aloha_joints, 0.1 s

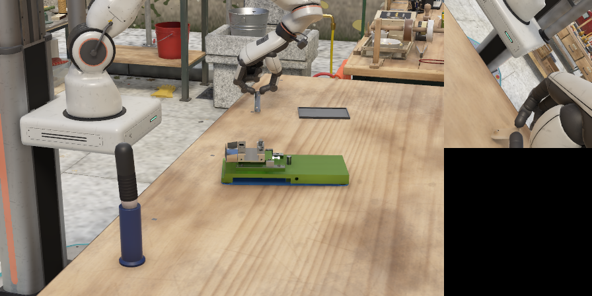R joints -32 35 88 -124 -111 42, 431 318 818, -6 21 -98, -96 -28 0, 1, tips 25 49 155, 26 81 157, 9 62 99, -14 58 88, -31 57 80. Torso joints 412. Base. Camera 963 -1733 1415, -28 90 -34, 95 30 0
[-0.562, 0.611, 1.536, -2.173, -1.935, 0.734, 0.01, 0.025, 0.049, 0.155, 0.026, 0.081, 0.157, 0.009, 0.062, 0.099, -0.014, 0.058, 0.088, -0.031, 0.057, 0.080, 0.412, 0.000, 0.000, 0.000]

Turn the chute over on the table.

[-0.499, 0.602, 1.578, -2.096, -1.918, 0.575, 0.00, 0.025, 0.053, 0.153, 0.027, 0.077, 0.155, 0.009, 0.062, 0.095, -0.014, 0.059, 0.084, -0.030, 0.058, 0.077, 0.412, 0.000, 0.000, 0.000]
